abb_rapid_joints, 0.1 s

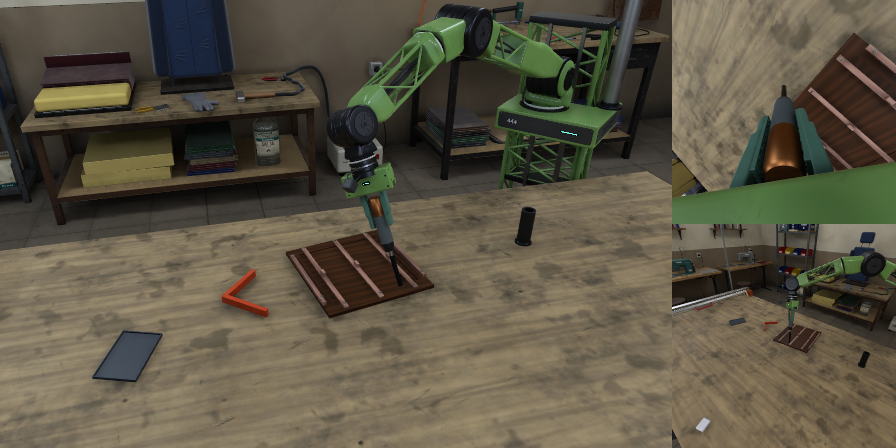R joints 5 65 48 25 69 144, 1148 5 212, 3 39 -92, 38 -85 -35, 30. Torso joints 700. Base. Camera 2111 605 874, -69 -53 -50, -60 80 -1
MoveAbsJ [4.7,64.6,48.5,24.7,69.0,143.6], vmax, fine, tool0;
g_MoveTo 30.0;
Set_torso [700.0];
Set_base [0.0,0.0,0.0];

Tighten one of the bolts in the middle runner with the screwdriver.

MoveAbsJ [4.2,64.9,47.3,21.8,70.1,140.5], vmax, fine, tool0;
g_MoveTo 19.8;
